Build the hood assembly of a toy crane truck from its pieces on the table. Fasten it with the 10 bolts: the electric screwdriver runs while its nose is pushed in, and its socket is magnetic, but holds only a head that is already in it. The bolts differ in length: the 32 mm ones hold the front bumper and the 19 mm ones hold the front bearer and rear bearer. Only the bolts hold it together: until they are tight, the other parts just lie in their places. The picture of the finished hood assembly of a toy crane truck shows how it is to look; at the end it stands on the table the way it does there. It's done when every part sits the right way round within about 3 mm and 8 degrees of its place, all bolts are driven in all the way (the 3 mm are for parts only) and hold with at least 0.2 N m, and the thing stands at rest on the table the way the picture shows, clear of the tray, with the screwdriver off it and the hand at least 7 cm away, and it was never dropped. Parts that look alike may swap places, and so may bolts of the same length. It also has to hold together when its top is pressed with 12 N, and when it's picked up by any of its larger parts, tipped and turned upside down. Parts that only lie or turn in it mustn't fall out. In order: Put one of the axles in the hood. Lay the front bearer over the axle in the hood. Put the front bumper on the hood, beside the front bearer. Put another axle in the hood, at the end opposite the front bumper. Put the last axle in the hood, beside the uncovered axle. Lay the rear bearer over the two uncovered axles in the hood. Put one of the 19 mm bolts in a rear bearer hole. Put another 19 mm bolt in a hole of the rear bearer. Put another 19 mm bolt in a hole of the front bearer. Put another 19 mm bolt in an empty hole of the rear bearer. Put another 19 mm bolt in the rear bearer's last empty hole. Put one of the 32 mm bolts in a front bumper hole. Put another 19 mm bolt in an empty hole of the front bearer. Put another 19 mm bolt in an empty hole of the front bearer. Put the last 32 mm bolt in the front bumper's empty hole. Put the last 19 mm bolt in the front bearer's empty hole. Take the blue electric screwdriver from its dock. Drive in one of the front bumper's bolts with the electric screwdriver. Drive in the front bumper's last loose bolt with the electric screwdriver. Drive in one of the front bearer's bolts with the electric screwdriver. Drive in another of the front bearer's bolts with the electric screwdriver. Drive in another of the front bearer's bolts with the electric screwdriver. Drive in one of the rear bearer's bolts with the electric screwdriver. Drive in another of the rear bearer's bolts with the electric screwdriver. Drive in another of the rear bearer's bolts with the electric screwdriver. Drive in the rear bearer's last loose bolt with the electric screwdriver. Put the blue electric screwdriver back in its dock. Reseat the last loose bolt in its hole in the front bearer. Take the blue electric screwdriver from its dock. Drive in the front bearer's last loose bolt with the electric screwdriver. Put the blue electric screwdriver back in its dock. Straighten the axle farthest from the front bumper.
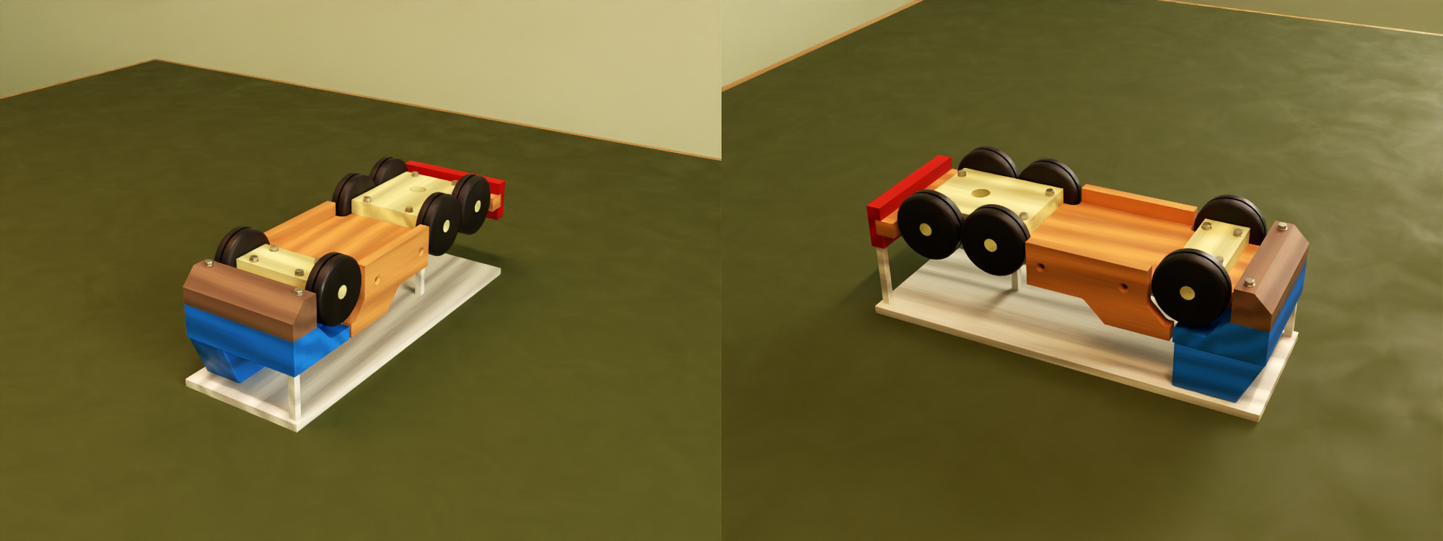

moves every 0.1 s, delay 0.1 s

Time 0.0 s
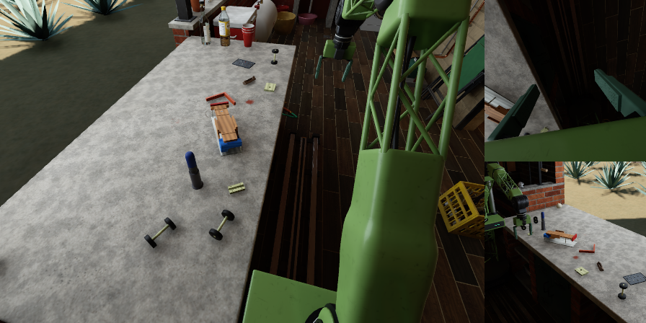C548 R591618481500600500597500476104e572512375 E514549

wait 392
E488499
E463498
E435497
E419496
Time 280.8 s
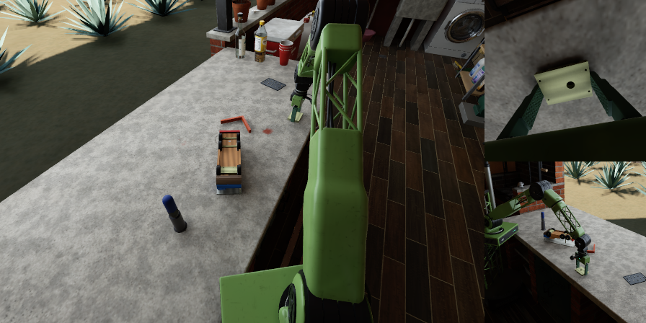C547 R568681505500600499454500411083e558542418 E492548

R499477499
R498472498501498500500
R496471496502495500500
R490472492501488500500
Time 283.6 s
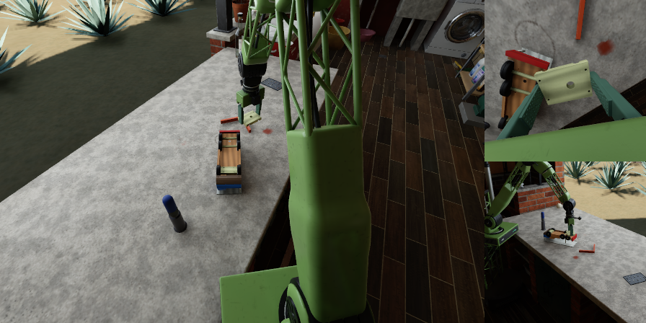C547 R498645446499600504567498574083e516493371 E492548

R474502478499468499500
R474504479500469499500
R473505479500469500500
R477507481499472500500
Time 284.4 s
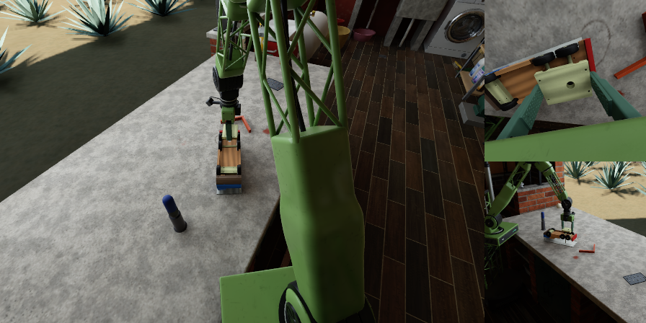C547 R480651431499600501499499600083e504493368 E492548

R500508499
R500504500
hold
hold
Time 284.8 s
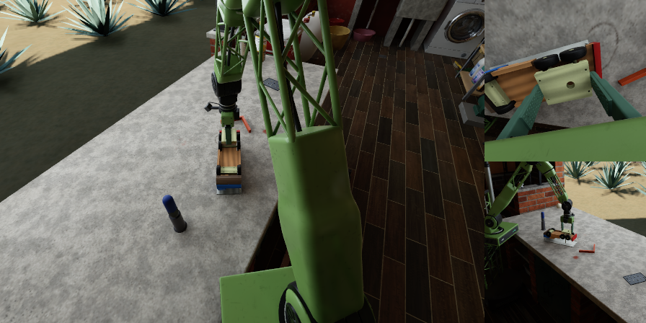C547 R480654430499600500497500600083e503495369 E492548

R500500500
R500500500500499500500
hold
R500500500500500500500
hold
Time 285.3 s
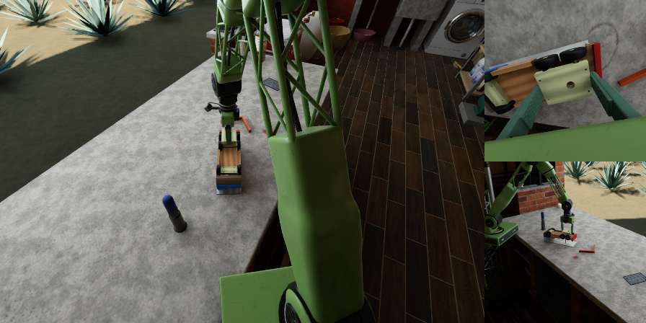C547 R480654430499600500496500600083e503495369 E492548

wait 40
R500501500
R500503499
R500505499
R500505499
R500505500
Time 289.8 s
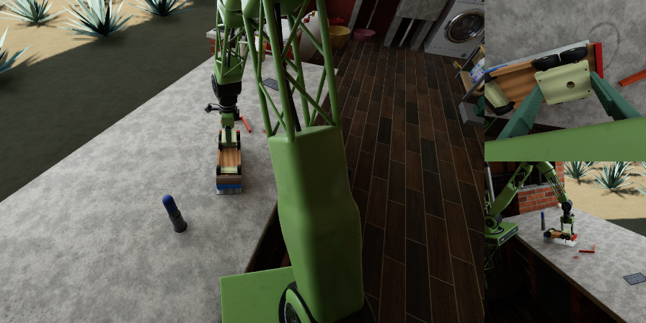C547 R480655430499600500496500600083e502495370 E492548

R500505500
R500506500
R500506500
R500505500
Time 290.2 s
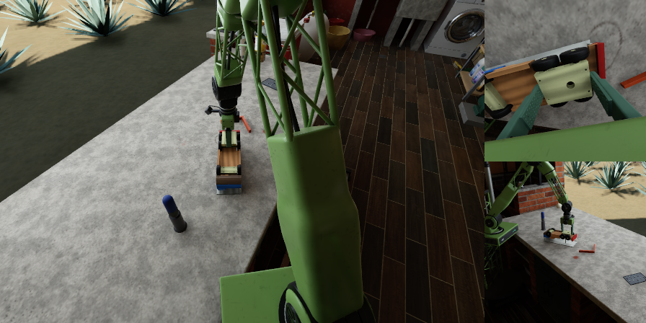C547 R480658430499600500496500600083e502497372 E492548

R500505500
R500506499
R500506499
R500505500
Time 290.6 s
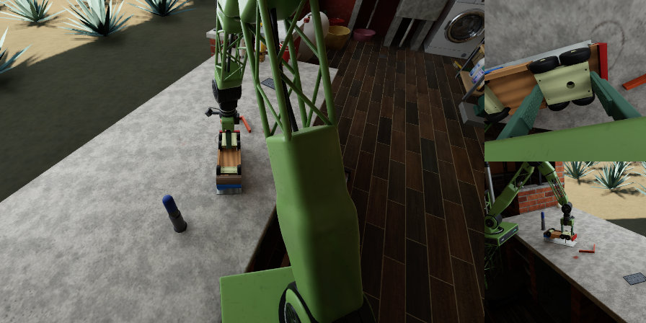C547 R480661430499600500496500600083e501498374 E492548

R500505500
R500505500
R500504500
hold
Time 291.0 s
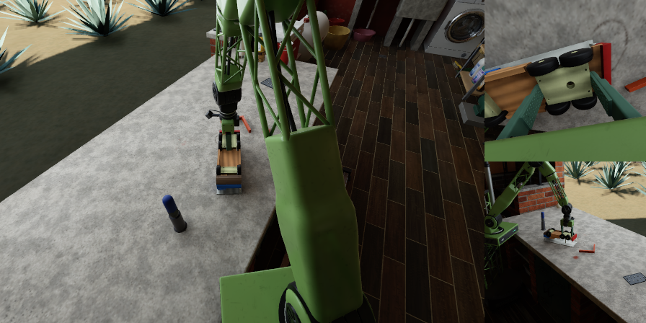C547 R480662430500600500496500600083e501499375 E492548

R500500500
hold
hold
hold
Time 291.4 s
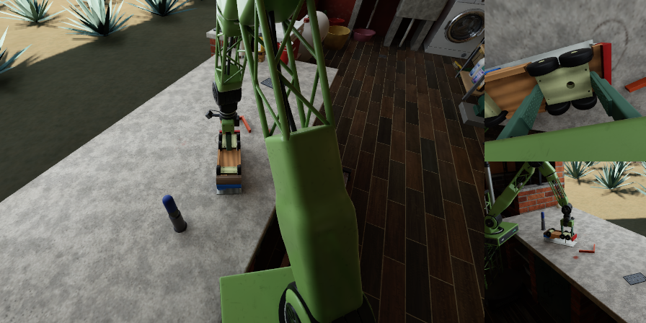C547 R480662430499600500496500600083e501499375 E492548

hold
hold
hold
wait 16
R500500500500500500514
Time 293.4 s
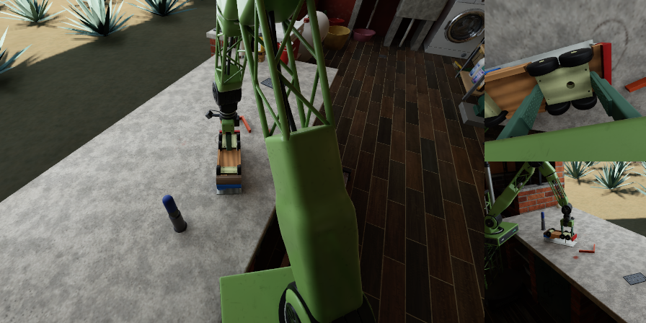C547 R480662430499600500496500600083e501499375 E492548

R500500500500500500507
hold
hold
hold
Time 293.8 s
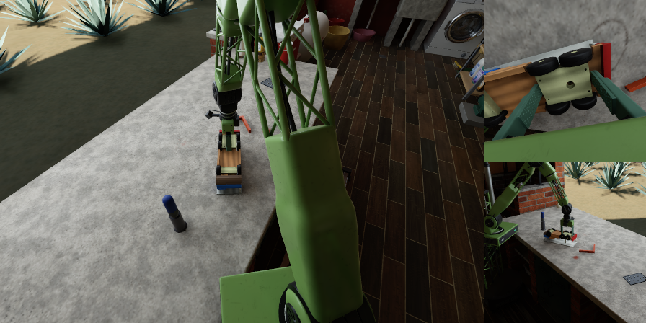C547 R480662430499600500496500600090e501499375 E492548

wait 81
R500498500
R500495500
R500489500
R500482500
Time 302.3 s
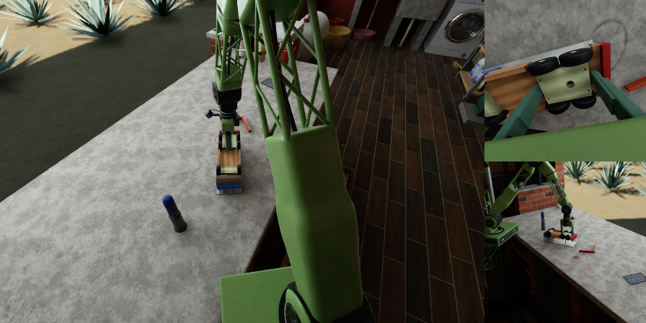C547 R480660430499600500496500600090e501498373 E492548

R500479500
R500482500
R500488500500500500460
R500494500500500500460
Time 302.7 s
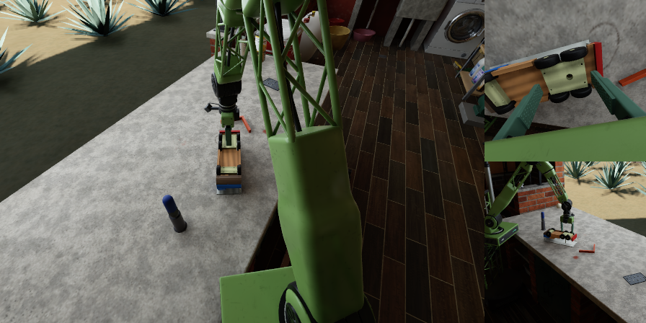C547 R480652430499600500496500600088e503493368 E492548

R500498501500500500460
R500500500500500500460
R500500500500500500460
R500500500500500500466
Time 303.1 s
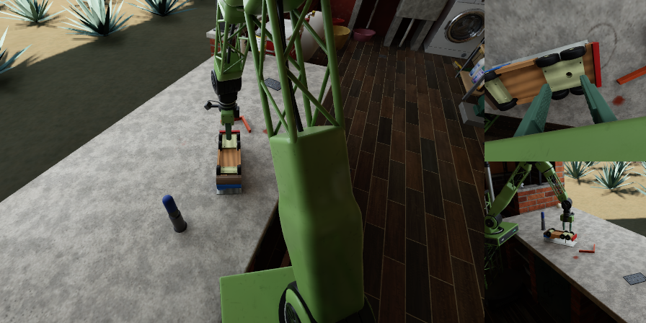C547 R480652430499600500496500600037e503493368 E492548

R500500500
hold
hold
hold
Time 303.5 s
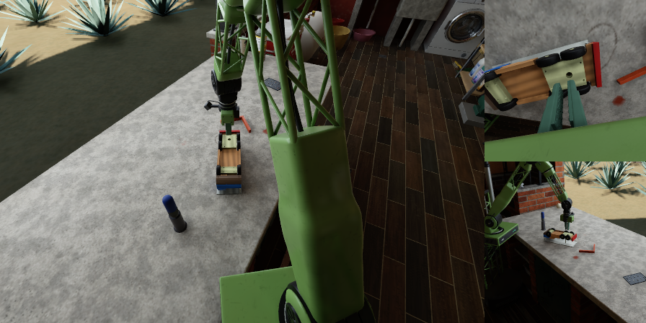C547 R480652430499600500496500600011e503493368 E492548

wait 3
B503498498
B512492493
B522485487
B527482484
B522485487
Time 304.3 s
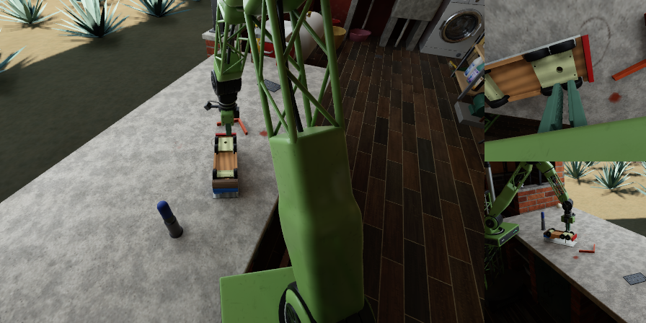C547 R480652430499600500496500600011e505493370 E492548

hold
hold
hold
hold
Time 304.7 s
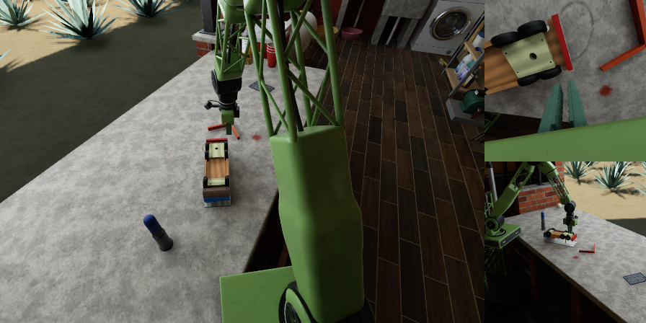C547 R480652430499600500496500600011e503493368 E492548

hold
hold
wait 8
R501500502
R502501506500499499500
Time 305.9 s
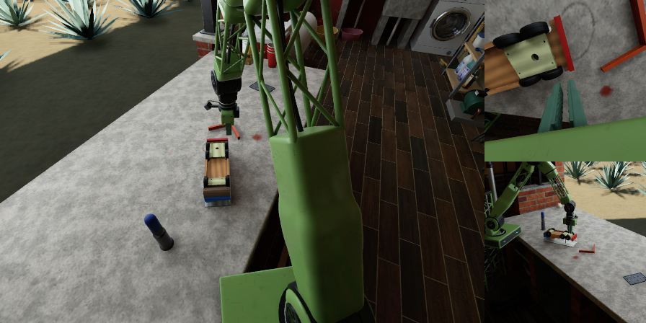C547 R480652430499600500496500600011e504493368 E492548

R504503512501498499500
R507504521502496498500
R511504531503494496500
R514504541504493495500
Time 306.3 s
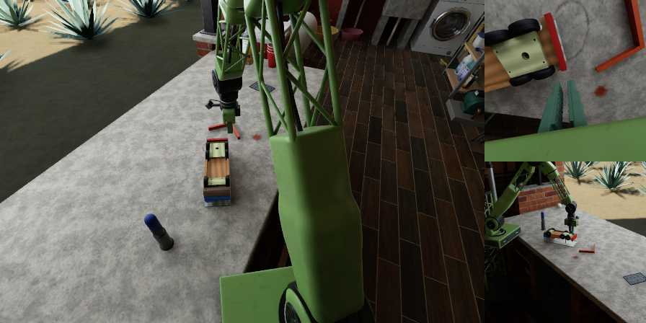C547 R483653439503600503490497599011e504496372 E492548

R516505547504492494500
R518505550505491494500
R518503552506491493500
R518501553506491492500
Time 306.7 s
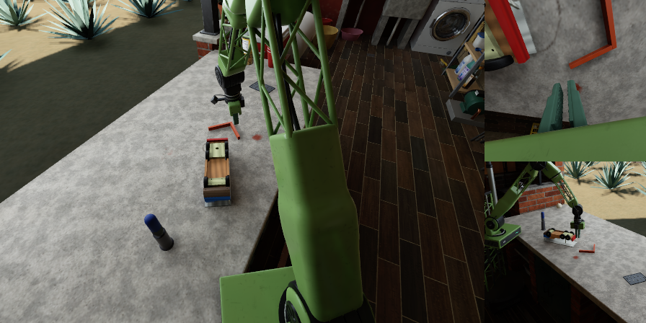C547 R490655461511599510477492597011e505504382 E492548

R516501553506491492500
R518500552506491492500
R518499552506491492500
R517499553506491491500
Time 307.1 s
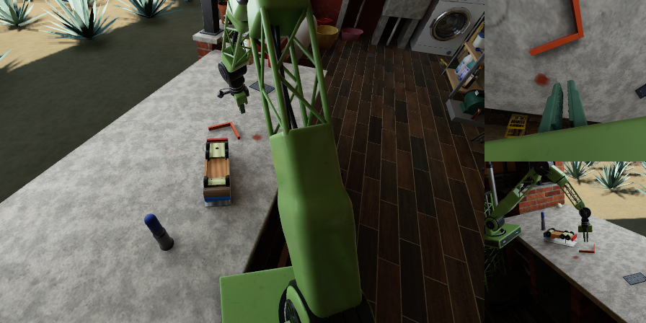C547 R498655484520596520463489592011e507513392 E492548

R518500553507491490500
R518499553507492490500
R518499553506492491500
R518499553506492490500
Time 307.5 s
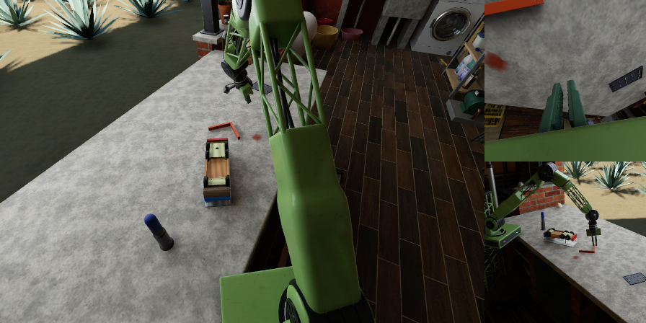C547 R505655507530590531450487586011e508523401 E492548

R518500553507492490500
R517501553507493489500
R518501553507493489500
R518502553507493489500
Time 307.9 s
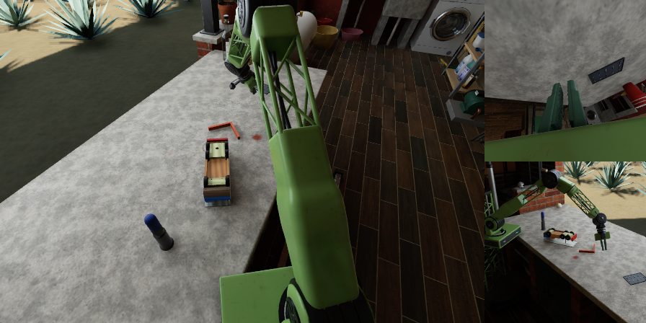C547 R512655527538583541440489579011e509536411 E492548

R518504553507493489500
R517507553507494489500
R517510551507494488500
R516513549507494488500
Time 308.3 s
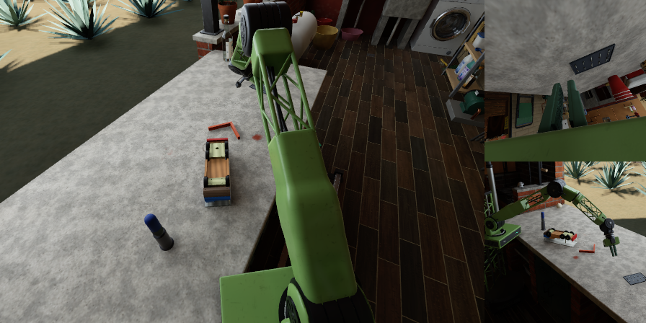C547 R521658553547570553430493571011e510553422 E492548

R514519546507495489500
R513526541506496491500
R510531532504496492500
R506531520502497494500
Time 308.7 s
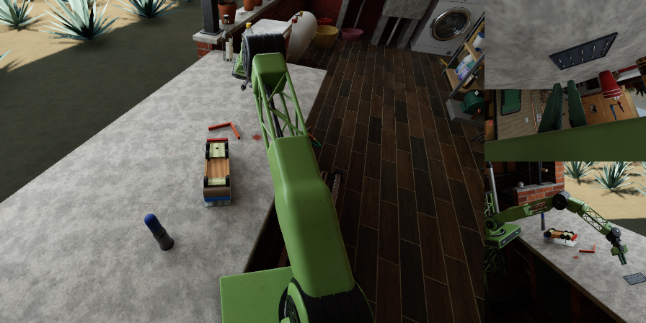C547 R526668570553560561425498567011e511575431 E492548

R502526510
R501518504
R500511502500500499500
hold
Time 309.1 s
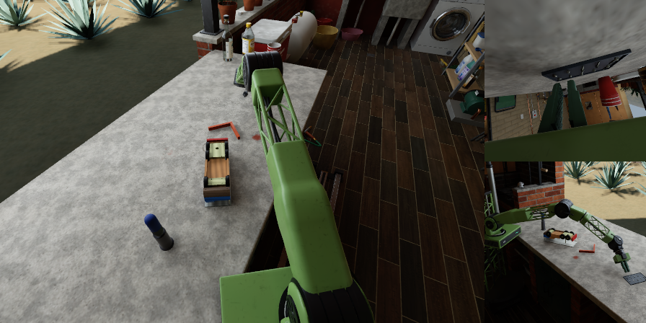C547 R527677573554558561425500566011e511584434 E492548

hold
hold
hold
hold
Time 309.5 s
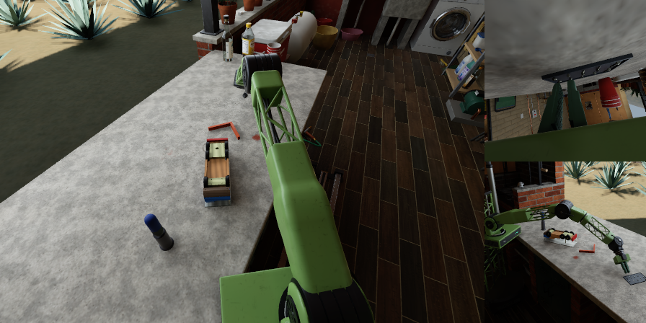C547 R527677573554558561425500566011e511585434 E492548

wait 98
R501501502
R503502505
R505504510500501500500
R507504513500502500500
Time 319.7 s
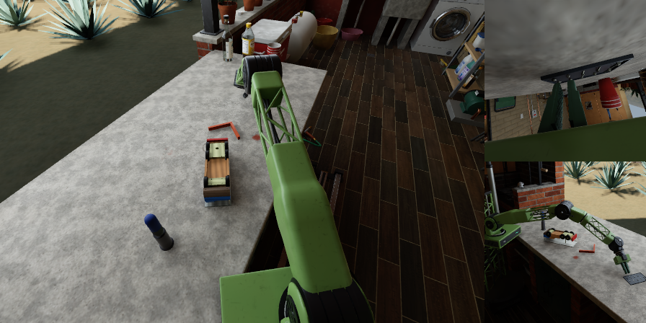C547 R528678576554558561425500566011e511588436 E492548

R506505512
R505503510501501500500
R503504505
R501507502
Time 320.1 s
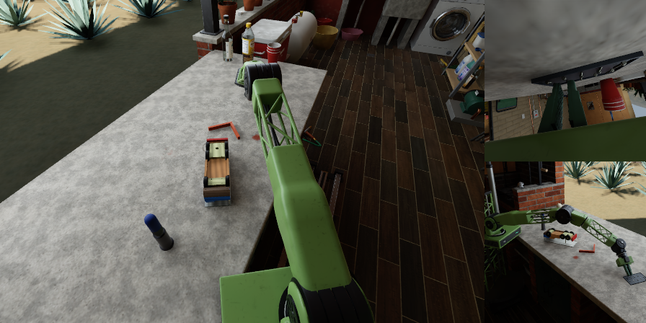C547 R530680580555558560426500568011e512595437 E492548

R500504501
R500504501
R500502500
R501502500500500500489
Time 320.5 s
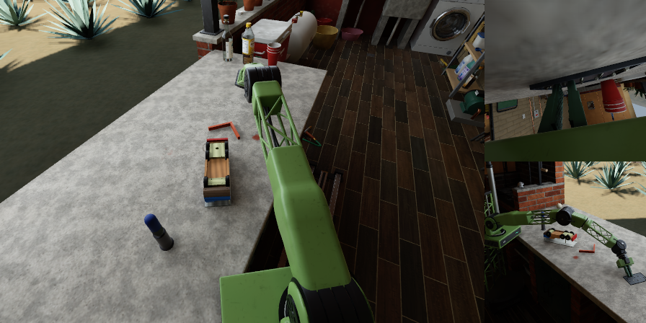C547 R530681580555558560426500568011e512596438 E492548

hold
hold
hold
hold
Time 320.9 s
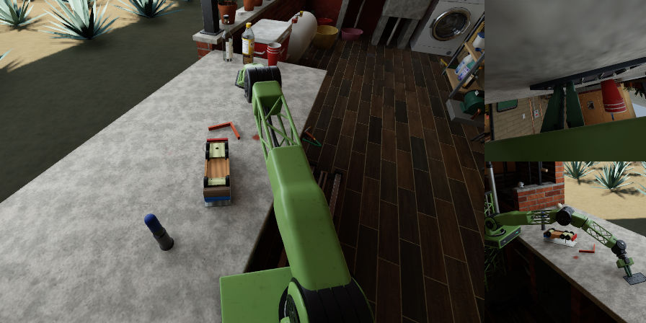C547 R530681580555558560426500568006e512596438 E492548

hold
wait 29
R500497500
R500491500
R500482500
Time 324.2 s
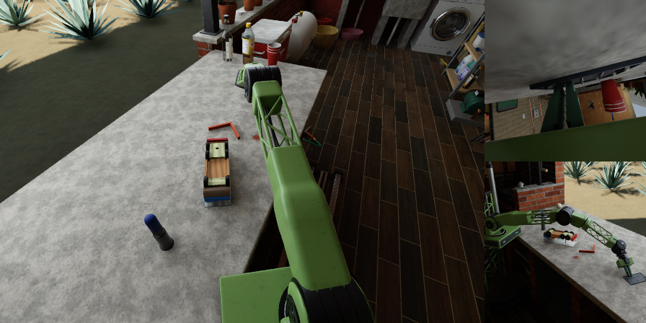C547 R530679580555558560426500568006e512595437 E492548

R500477498
R500477490498500500500
R501481480496500500500
R502487468493500499500
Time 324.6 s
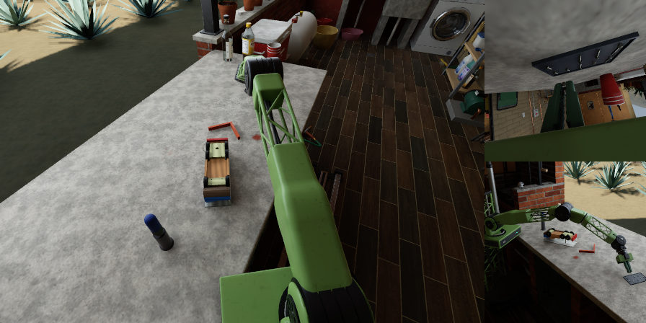C547 R530670575555559559426502567006e513584434 E492548

R502493456490500498500
R502497448489500498500
R503499444489500499500
R503501445489500499500
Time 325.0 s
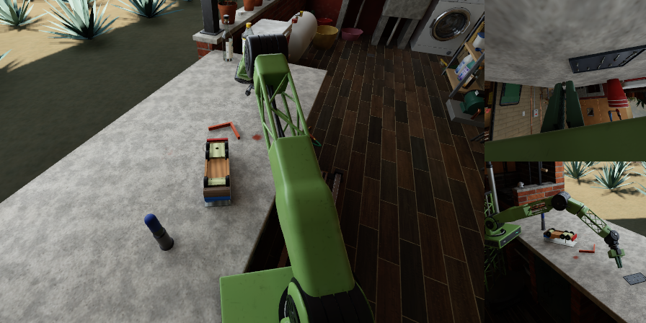C547 R532668551557566550426515565006e513563427 E492548

R503502447489500499500
R502501454491500499500
R502500463493500499500
R501500475495501499500
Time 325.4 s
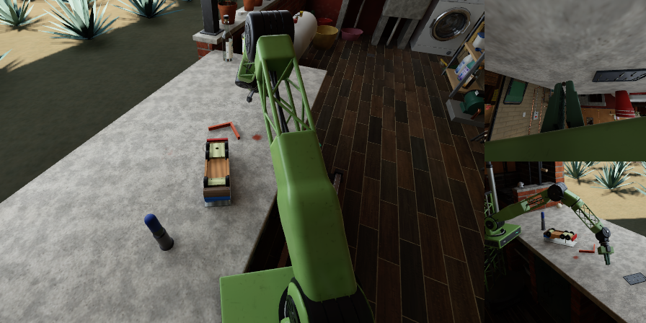C547 R533668534557570543425523563006e513549420 E492548

R500500486497501500500
R499500494498500500500
R500500498
hold
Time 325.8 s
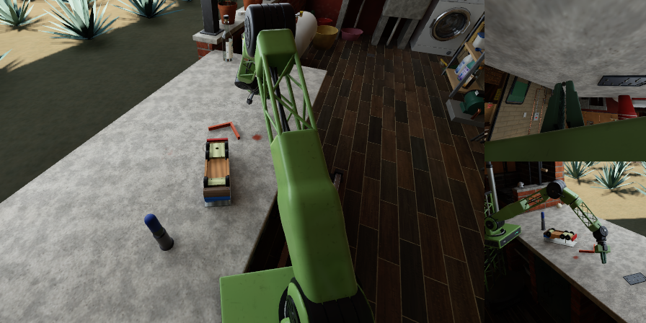C547 R533668530558571541426525562006e512547419 E492548

hold
hold
B501500501
B506496511
B515490528
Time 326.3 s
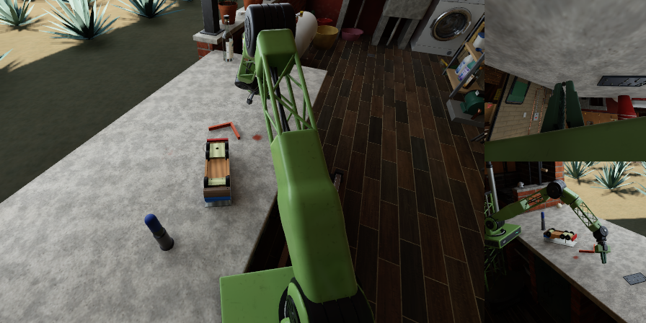C547 R533668530558571541426525562006e514547419 E492548

B523485541
B524483542
B518487531
B508495514
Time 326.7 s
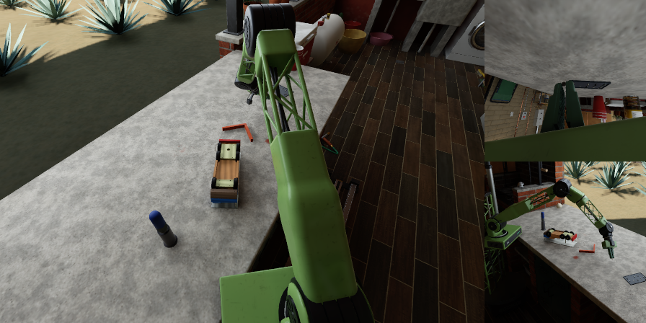C547 R533668530558571541426525562006e513547418 E492548

hold
hold
hold
hold
